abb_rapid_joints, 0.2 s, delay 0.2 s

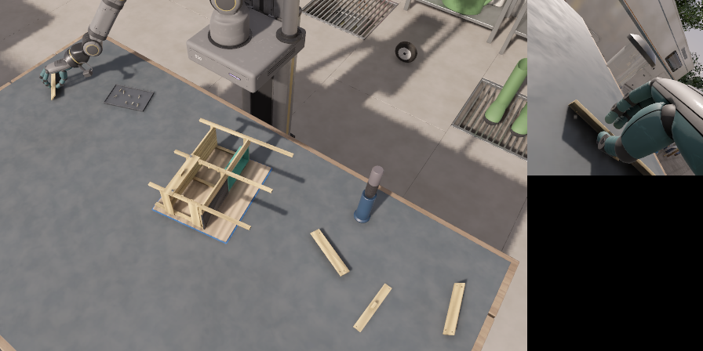R joints 58 70 13 76 -16 -23 -3, 501 -442 23, 29 -23 -93, 72 -58 37, 15, tips 14 29 102, 17 54 104, 3 58 104. Torso joints 572. Base. Camera 1033 854 1138, -48 -35 -81, -60 80 1
MoveAbsJ [58.3,70.0,13.1,76.3,-16.3,-22.8,-3.4], vmax, fine, tool0;
g_MoveTo 14.6;
Set_thumb [13.9,29.0,101.9];
Set_index [17.3,54.1,103.5];
Set_middle [3.4,58.3,104.1];
Set_torso [571.7];
Set_base [0.0,0.0,0.0];

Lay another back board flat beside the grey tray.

g_MoveTo 16.8;
Set_thumb [13.7,29.4,102.5];
Set_index [17.6,54.0,104.0];
Set_middle [3.3,56.5,104.1];
Set_base [-0.1,0.1,0.0];
